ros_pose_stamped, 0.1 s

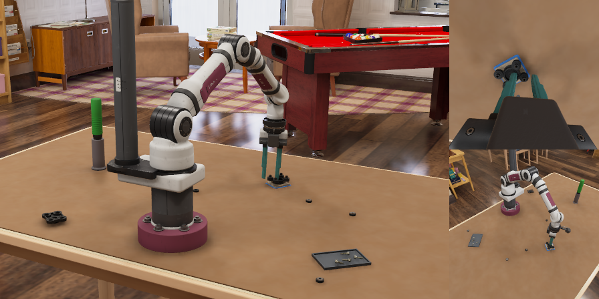R 486 -44 30, -2 4 -100, -40 91 4, 28. Camera -1351 -843 701, 85 44 -28, 46 -89 1
pose: {position: {x: 0.4860, y: -0.0438, z: 0.0298}, orientation: {x: 0.206, y: -0.978, z: -0.021, w: 0.005}}
gripper: {position: 0.0275}

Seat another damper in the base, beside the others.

pose: {position: {x: 0.4860, y: -0.0441, z: 0.0296}, orientation: {x: 0.206, y: -0.978, z: -0.022, w: 0.005}}
gripper: {position: 0.0314}
